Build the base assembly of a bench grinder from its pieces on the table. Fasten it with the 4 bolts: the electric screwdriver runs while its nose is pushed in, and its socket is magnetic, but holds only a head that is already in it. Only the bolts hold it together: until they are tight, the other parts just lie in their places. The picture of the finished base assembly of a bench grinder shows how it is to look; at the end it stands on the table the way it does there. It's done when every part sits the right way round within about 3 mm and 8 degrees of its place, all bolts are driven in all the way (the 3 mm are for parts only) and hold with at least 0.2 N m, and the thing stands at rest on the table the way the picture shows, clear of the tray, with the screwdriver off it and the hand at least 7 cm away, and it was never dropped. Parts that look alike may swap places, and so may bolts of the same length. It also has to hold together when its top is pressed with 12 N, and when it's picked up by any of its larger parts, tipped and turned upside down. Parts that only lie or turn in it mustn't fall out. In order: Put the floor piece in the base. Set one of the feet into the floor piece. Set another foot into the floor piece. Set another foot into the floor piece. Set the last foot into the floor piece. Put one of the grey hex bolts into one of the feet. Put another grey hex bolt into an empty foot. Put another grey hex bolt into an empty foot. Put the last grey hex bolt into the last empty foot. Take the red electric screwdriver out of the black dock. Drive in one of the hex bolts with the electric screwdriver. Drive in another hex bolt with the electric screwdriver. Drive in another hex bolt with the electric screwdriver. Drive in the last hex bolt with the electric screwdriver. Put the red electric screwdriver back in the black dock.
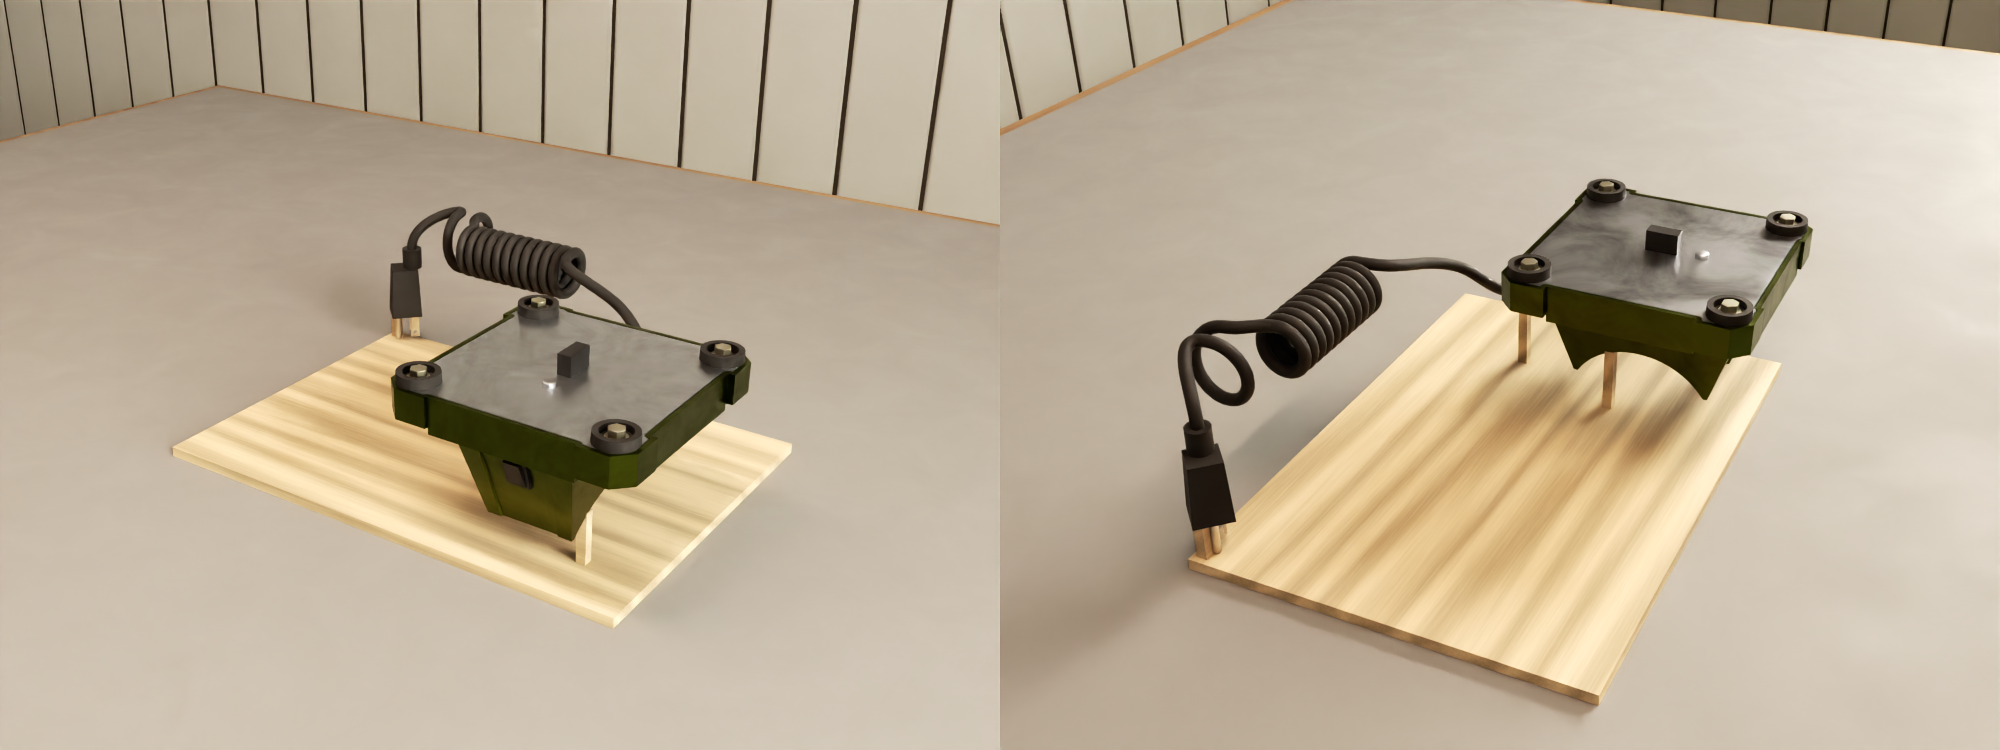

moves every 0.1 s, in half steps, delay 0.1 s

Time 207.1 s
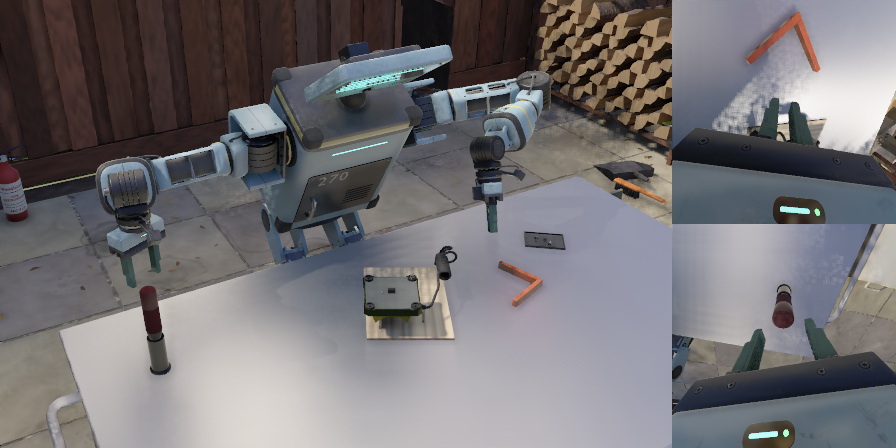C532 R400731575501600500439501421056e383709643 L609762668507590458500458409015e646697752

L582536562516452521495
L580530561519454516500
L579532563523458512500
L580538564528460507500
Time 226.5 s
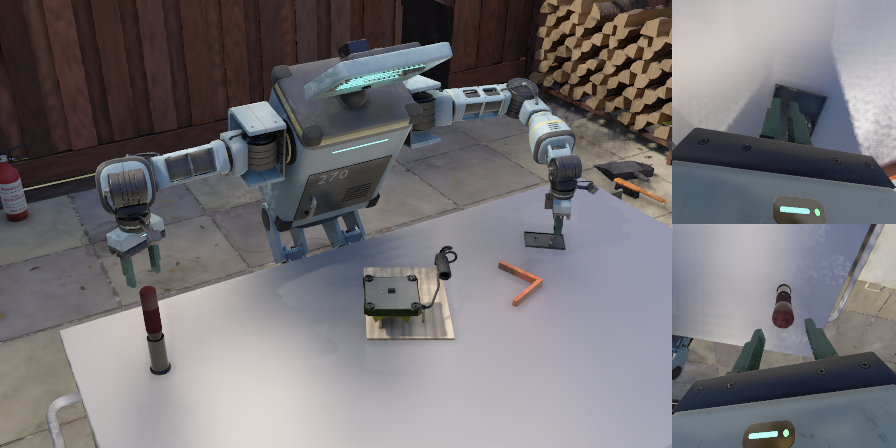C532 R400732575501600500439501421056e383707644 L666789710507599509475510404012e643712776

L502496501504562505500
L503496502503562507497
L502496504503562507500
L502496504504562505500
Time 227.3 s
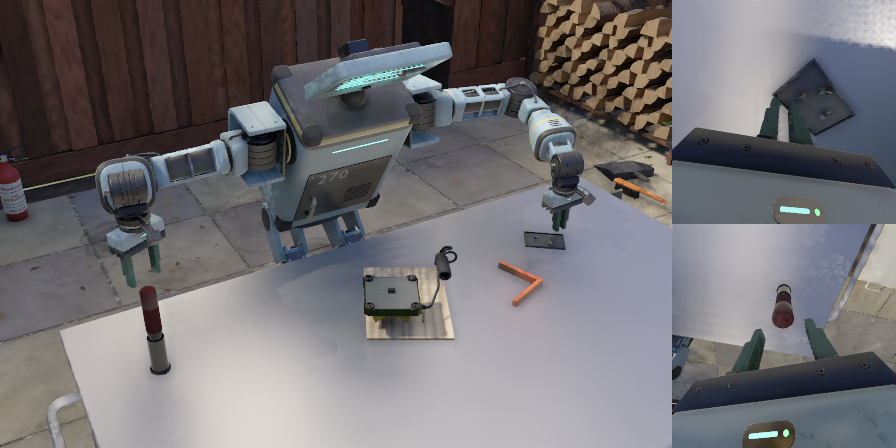C532 R400732575501600500439501421056e383707643 L667787711507599508407509466014e642712778

L502498501504562505500
L503498499504562505497
L502498501504562505500
L501500503504562505500
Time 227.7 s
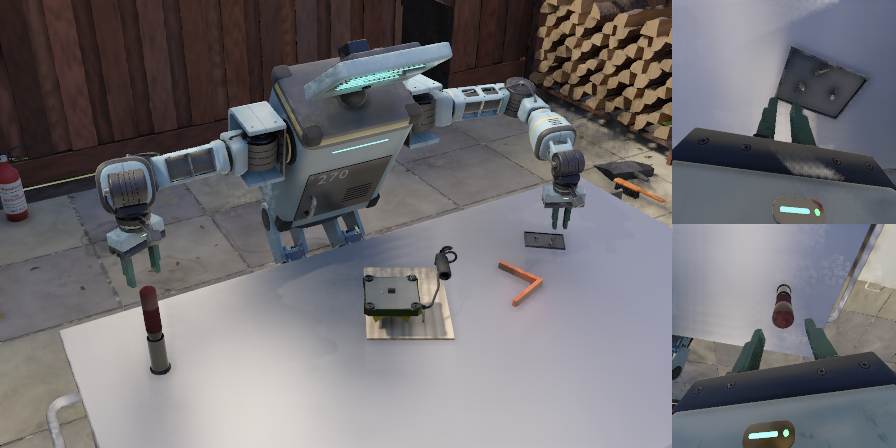C532 R400732575501600500439501421056e383707643 L667787711506600507401505512018e642712779

L501500503502560504500
L502498501502556504500
L503502502502544504500
L504512505501526503500
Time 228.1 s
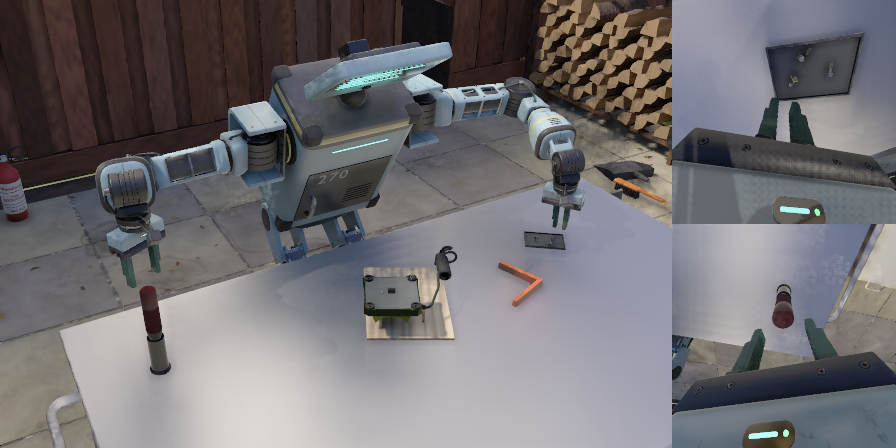C532 R400732575501600500439501421056e383707643 L667786712506600507416501555016e642712779

L502514504500512500504
L501508503
L499502502500500500497
hold
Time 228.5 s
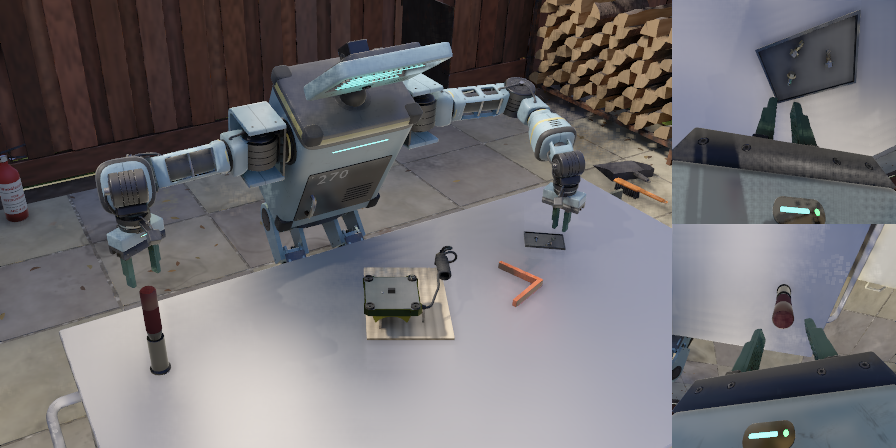C532 R400732575501600500439501421056e383707643 L668788713506600506424500565020e642712779

L500500500
hold
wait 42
L492500490
L481502477
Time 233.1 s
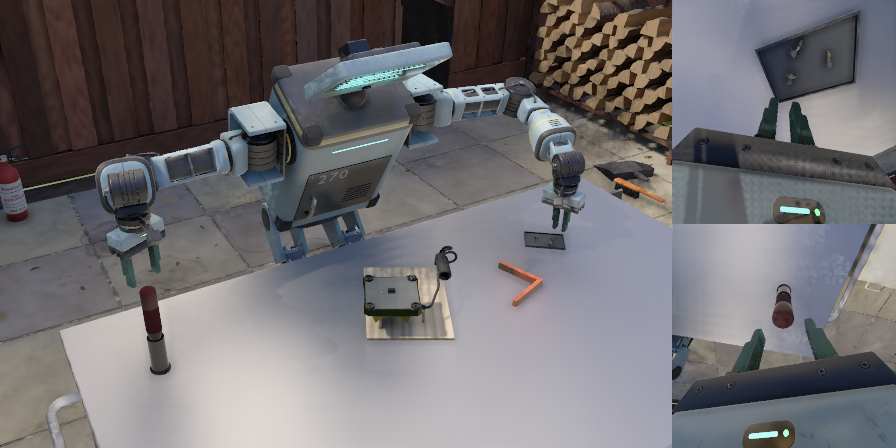C532 R400732575501600500439501421056e383707643 L668788713506600506424500565017e642712779

L470504468
L467508466
L476514474
L488520486
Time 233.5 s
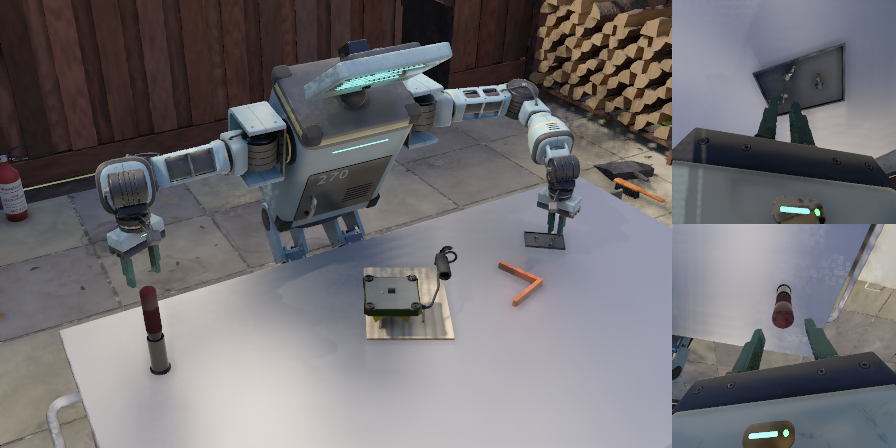C532 R400732575501600500439501421056e383707643 L662789707506600507424500565017e643713775

L497520493
L499516497
L500510500
L502506501
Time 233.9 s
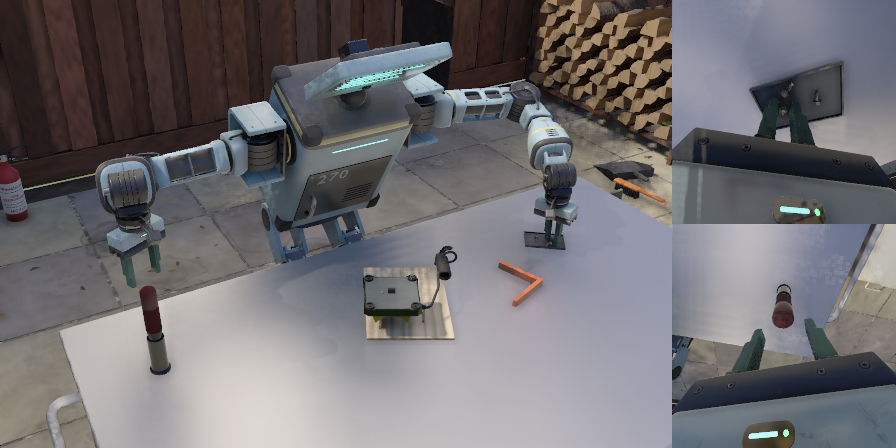C532 R400732575501600500439501421056e383707643 L661793704506600507424500565017e644713772

L502504501
hold
hold
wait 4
L500502500500500500483
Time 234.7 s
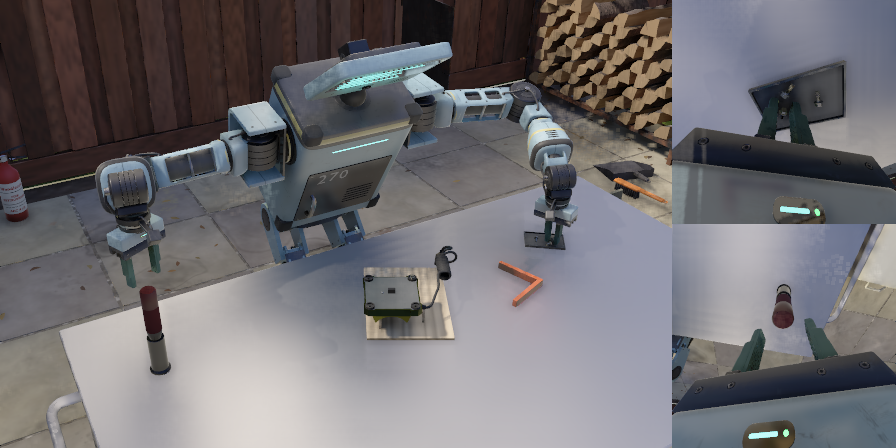C532 R400732575501600500439501421056e383707643 L661794705506600507424500565017e644714772

hold
hold
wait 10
L500500500
L500484500
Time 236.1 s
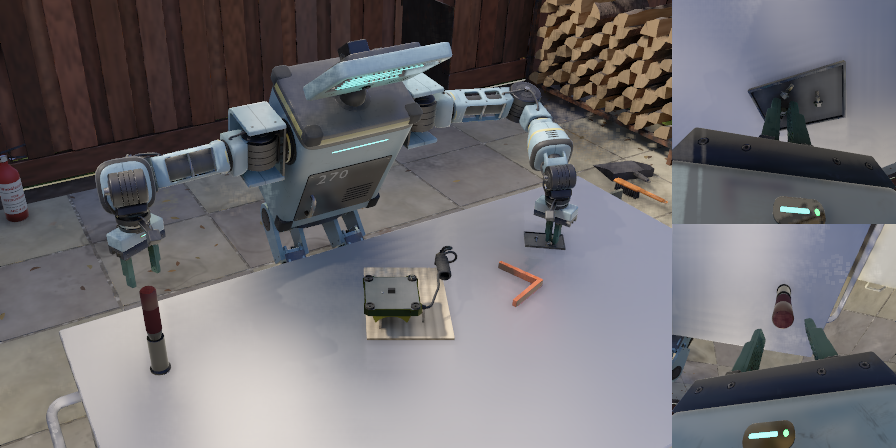C532 R400732575501600500439501421056e383707643 L661794705506600507424500565011e644714772

L499462497
L492434493500502504500
L486412489498506511500
L480402486497508512500
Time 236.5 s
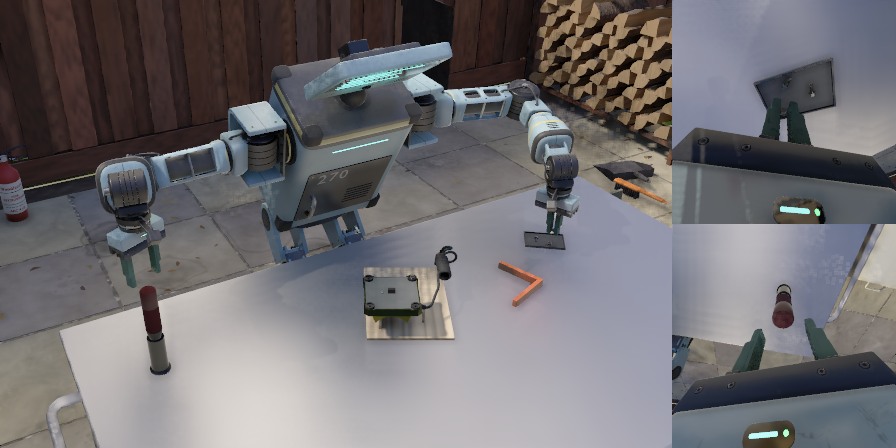C532 R400732575501600500439501421056e383707643 L660784704504600506425499566011e644712774

L480402486499510513500
L480404483498510515500
L477404479496508514500
L471410474496510514500
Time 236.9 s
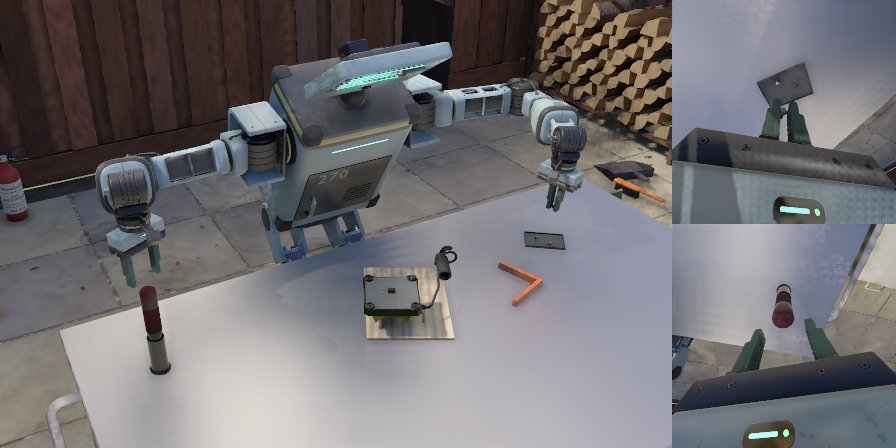C532 R400732575501600500439501421056e383707643 L655762700494600503430493571011e644710774

L463414464496510514500e508478467
Re500500500 L452424455496510514500
L444436446494510515500e509478454
Re501506498 L434450440494512515500
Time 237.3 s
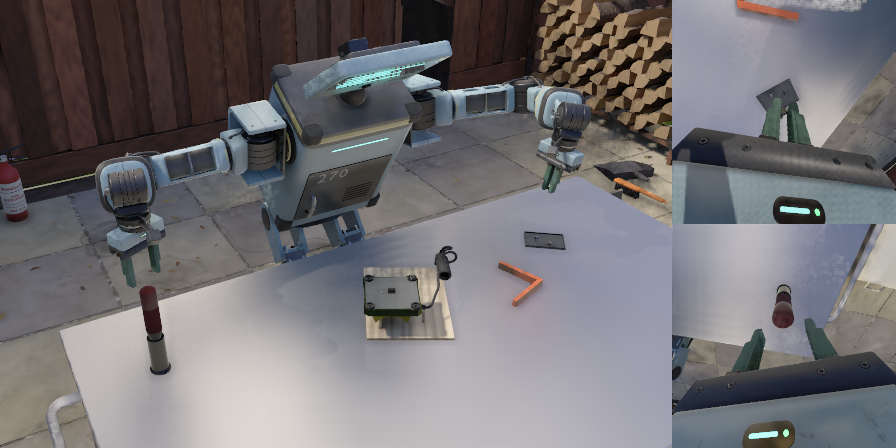C532 R400732575500600500439501421056e383707644 L646744692483599501437489577011e645706767

L428456434493512516500e506476443
Re502506497 L424474432494512518500
R500498500 L425478430491510515500e502480443
Re502508497 L424492432494510515500
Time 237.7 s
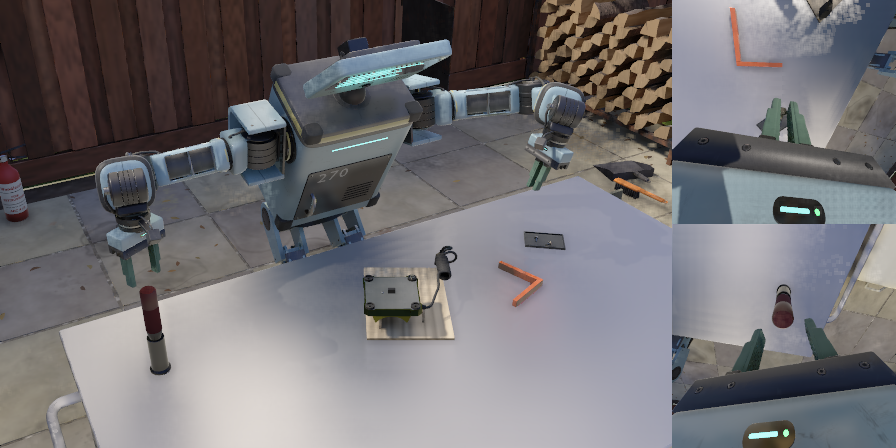C532 R400732575500600501439501421056e383707644 L629736675471596497446486583011e647702751

L425490430493508512500e497486438
Re502508497 L423502431493508512500
L420500427490508513500e491490437
L423508431492508514500
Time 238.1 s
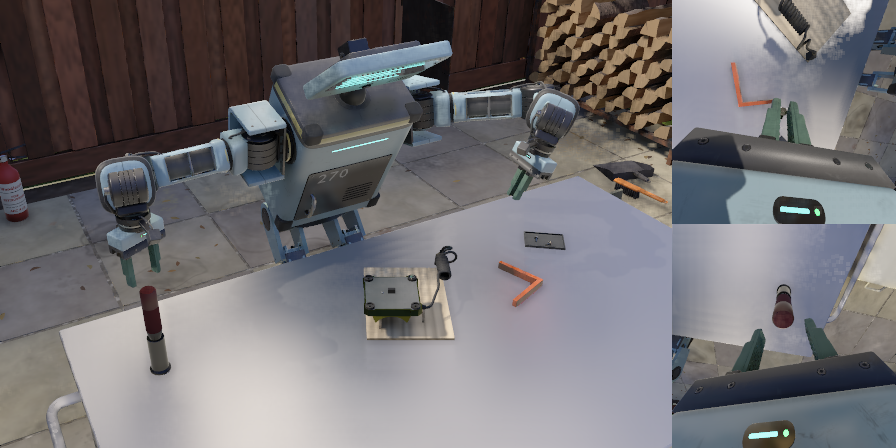C532 R400732575501600500439501421056e383707644 L614734661463593495453486587011e647700740

L424502432490508513500
L424514432492510514500
L425514430490510513500
L425518430491508511500e477510433
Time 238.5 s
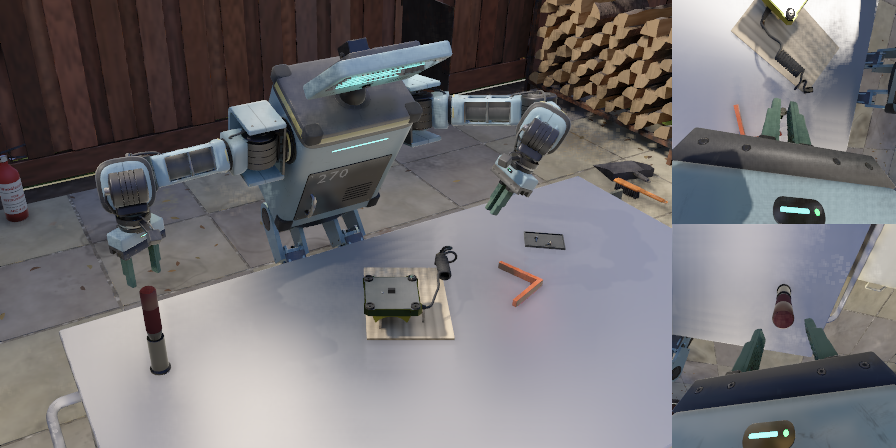C532 R400732575501600500439501421056e383707644 L597736646453588492460487591011e644701725

L426522433491506511500
L426524433491506511500
L425526430491508511500
L427530431491508511500e462522435
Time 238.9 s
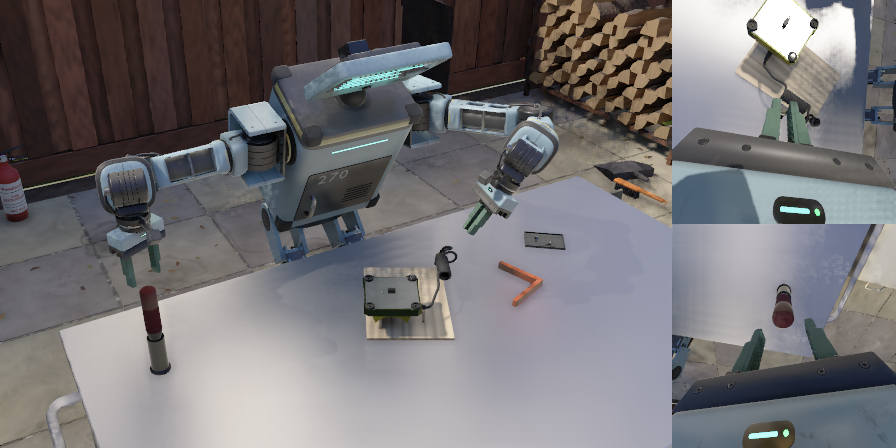C532 R400732575501600500439501421056e383707643 L581741631446583490466490594011e638704710

L427532431490506513500
L429534435488506512500
L429534435489506510500
L432534434489506510500
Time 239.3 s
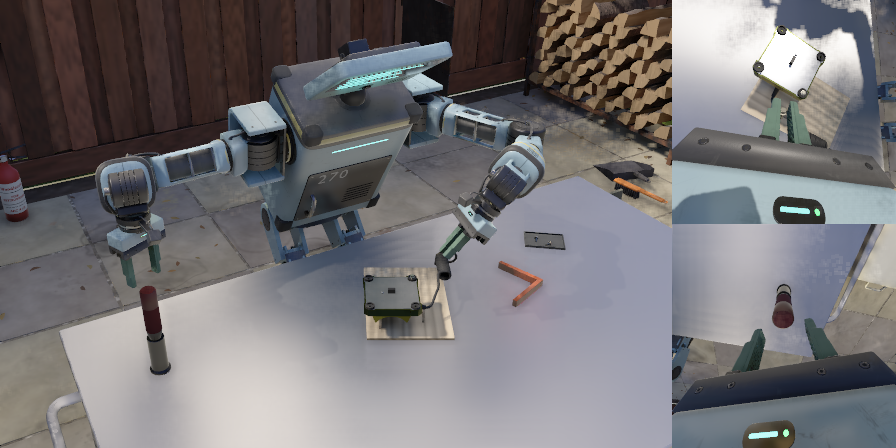C532 R400732575501600500439501421056e383707644 L565748616438578487473494596011e629710696

L431538436490506513500
L439538443490506513500
L449536453489506510500
L464534467
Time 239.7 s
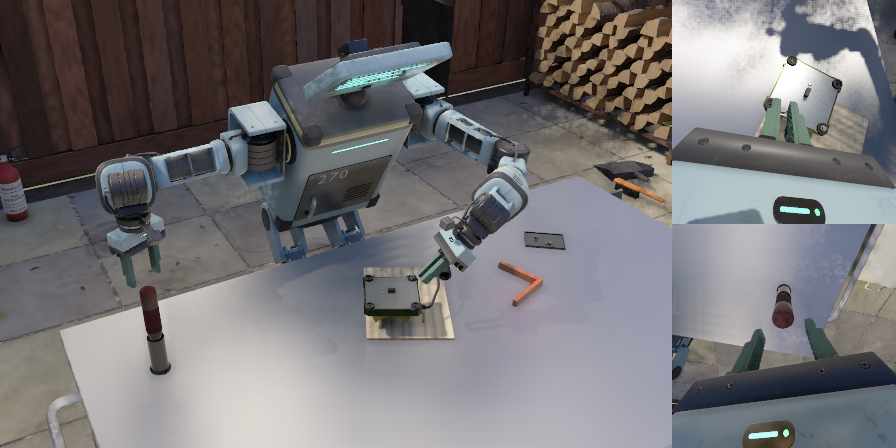C532 R400732575501600500439501421056e383707644 L551756602431571486478498598011e616718684

L475532476496500502500
L486528485
L494524494
L498518499
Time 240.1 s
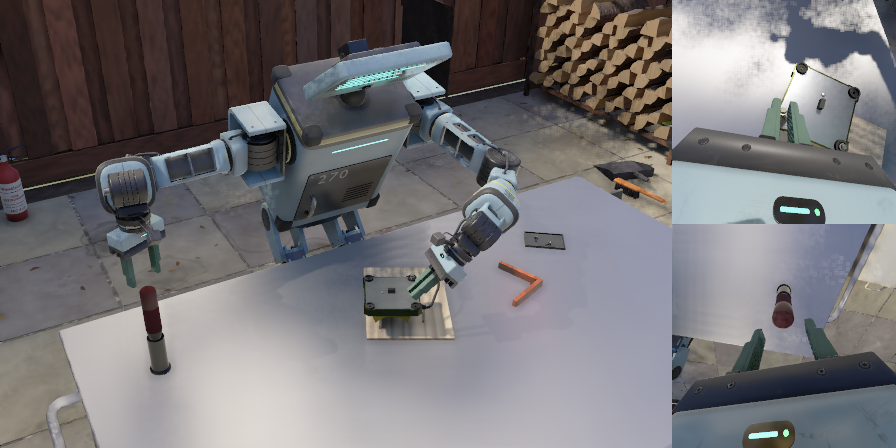C532 R400732575501600500439501421056e383707644 L546762598429569484479501598011e609723680

L503510499
L502506501
L500504500
hold
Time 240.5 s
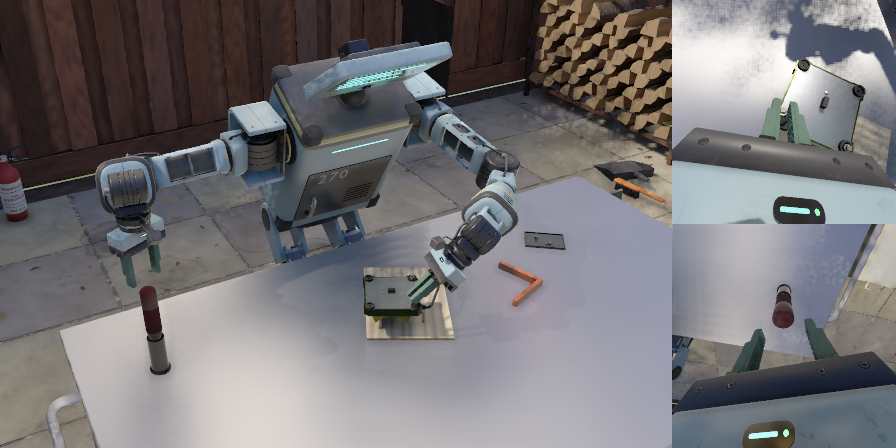C532 R400732575501600500439501421056e383707644 L546765598430569484479501598011e609725680

hold
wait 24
L502506501
L503510502
L503510502
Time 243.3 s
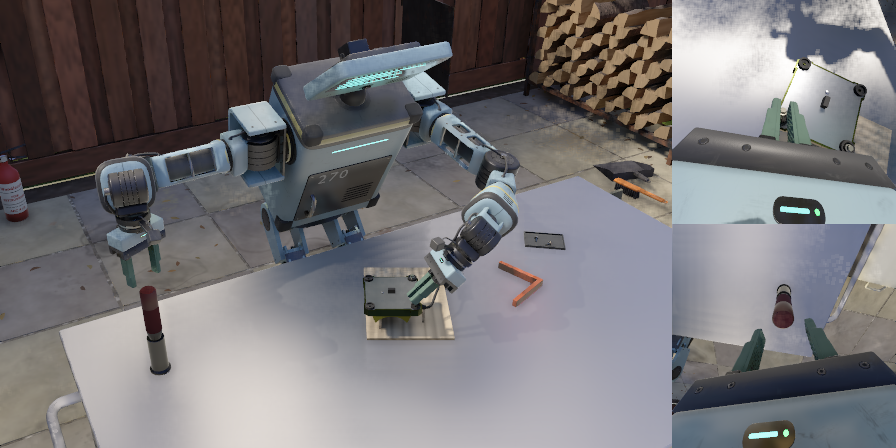C532 R400732575501600500439501421056e383707644 L546765598430569484479501598011e609725680

L502508501
hold
L498502499
L496502500
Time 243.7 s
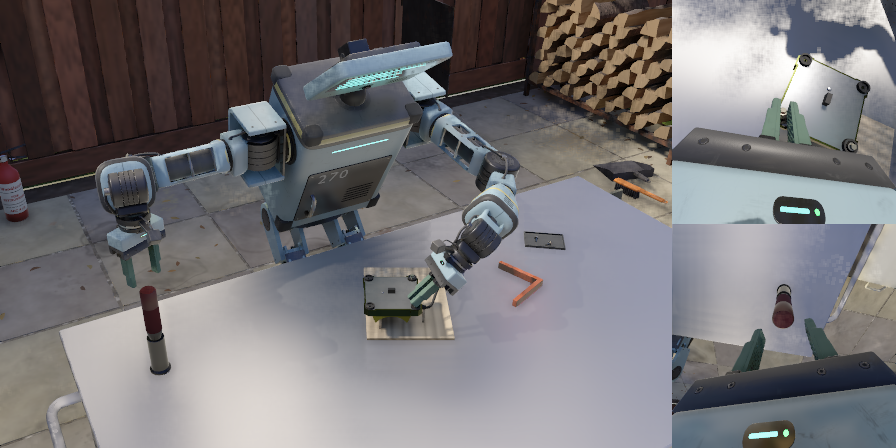C532 R400732575501600500439501421056e383707644 L547767598430569484479501598011e609726680

hold
L500500500497500512500
L504498500494500529500e511532516
L507496500491500539500
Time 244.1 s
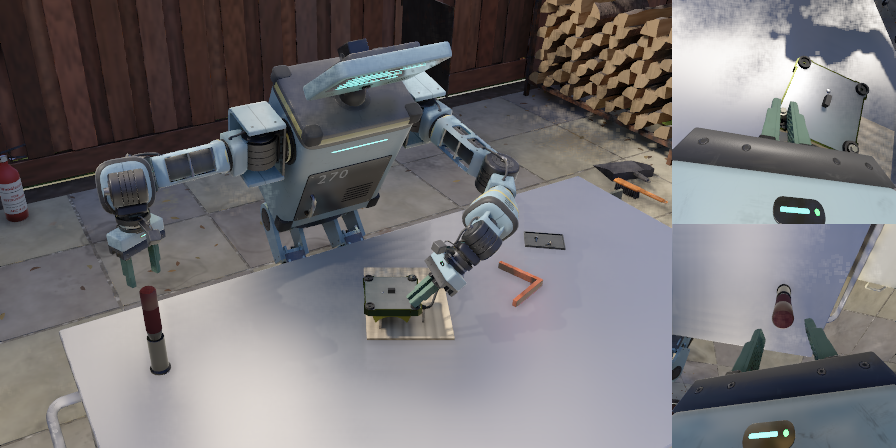C532 R400732575501600500439501421056e383707644 L546767598425564483479501598011e609727680

L506494501491500539500
L506496501492500537500
L506498501493500535500
L506500501496500523500
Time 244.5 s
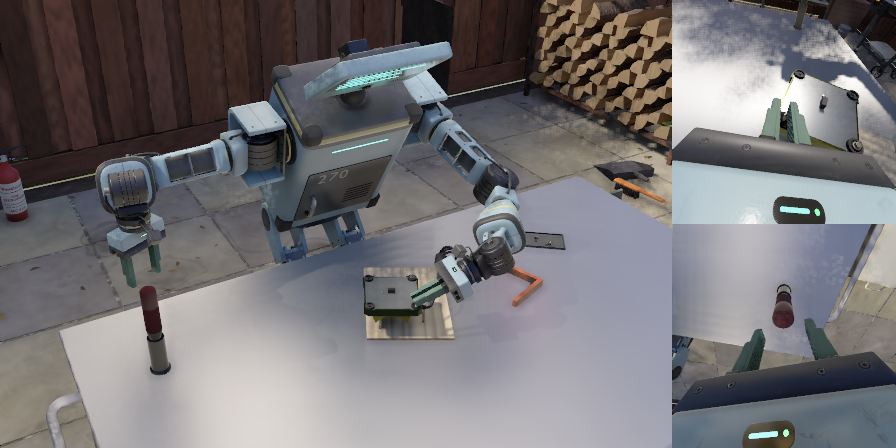C532 R400732575501600500439501421056e383707644 L548766598410539480478501598011e610738685

hold
L501500503
L500502504500500500500
L499502502
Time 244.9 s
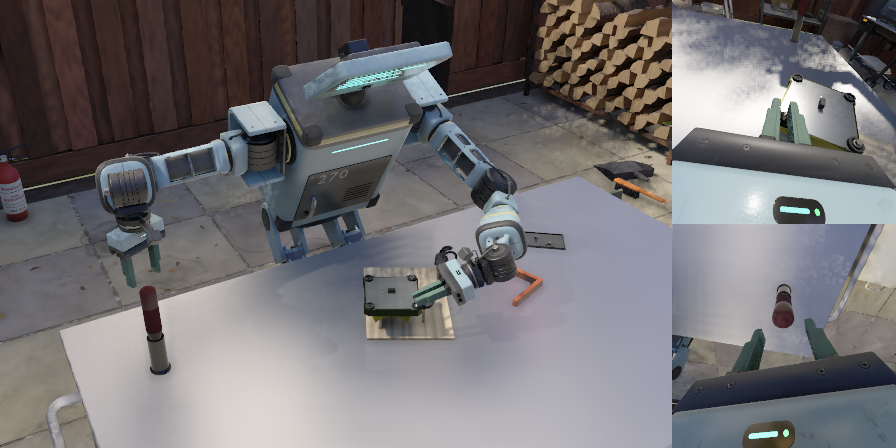C532 R400732575501600500439501421056e383707644 L548766599408533479478501598011e609742686

hold
L499502497
L498504499
L498504499
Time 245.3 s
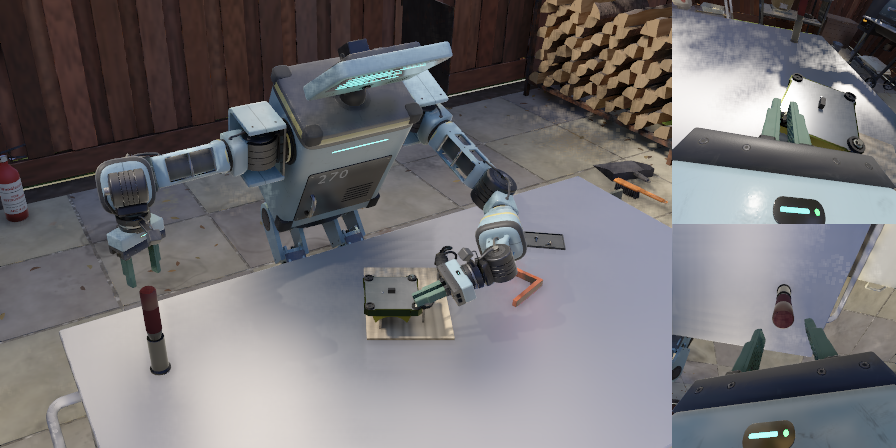C532 R400732575501600500439501421056e383707644 L548766598408533479478501598011e609742686

L500502500
hold
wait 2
L500500500500500500514
L500500500500500500507
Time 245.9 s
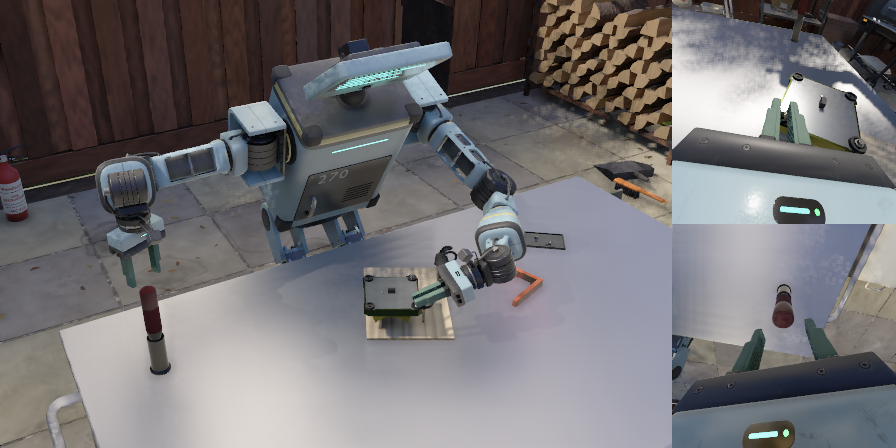C532 R400732575501600500439501421056e383707644 L548767598408533479478501598011e609742686

hold
hold
hold
hold
